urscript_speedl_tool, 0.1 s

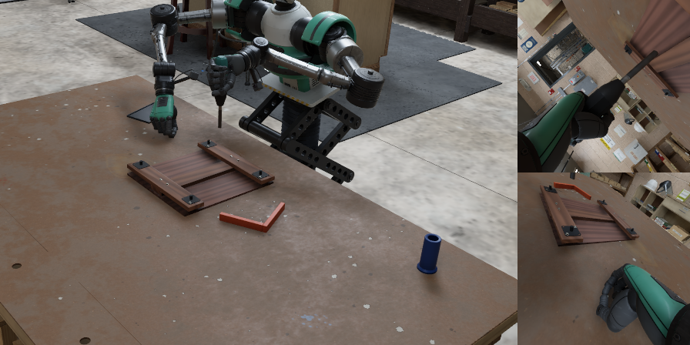R -224 960 2037, 23 97 -2, -15 1 -99, 0, tips 18 40 104, 19 54 106, 6 44 64, -10 42 58, -21 41 52. L -74 692 1793, -5 9 -99, 98 -20 -7, 0, tips 37 -66 101, 20 -36 71, 5 -34 71, -9 -29 68, -21 -28 67. Base. Camera 1714, 2 47 88, 100 -5 0

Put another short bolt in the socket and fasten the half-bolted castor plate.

speedl(in_tool([0.005, 0.000, -0.019, 0.00, 0.00, 0.00]), a=5) # right
rq_move(254) # right
set_thumb([0.000, 0.000, 0.000]) # right
set_index([0.000, 0.000, 0.000]) # right
set_middle([0.000, 0.000, 0.000]) # right
set_ring([0.000, 0.000, 0.000]) # right
set_little([0.000, 0.000, 0.000]) # right
speedl(in_tool([0.000, 0.000, 0.000, 0.00, 0.00, 0.00]), a=5) # left
rq_move(255) # left
set_thumb([0.000, 0.000, 0.000]) # left
set_index([0.000, 0.000, 0.000]) # left
set_middle([0.000, 0.000, 0.000]) # left
set_ring([0.000, 0.000, 0.000]) # left
set_little([0.000, 0.000, 0.000]) # left
set_base([0.000, 0.000, 0.00])
